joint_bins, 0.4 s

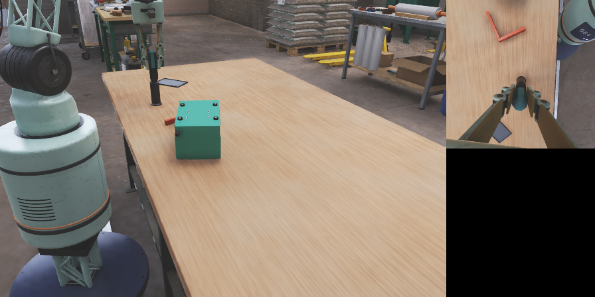R joints 26 15 133 2 29 -44, 500 -219 184, 5 0 -100, -28 96 -1, 33. Torso joints 15. Base. Camera -928 -573 538, 89 4 -46, 4 -100 0

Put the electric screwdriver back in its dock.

128 129 128 129 127 127 29 128 128 128 128
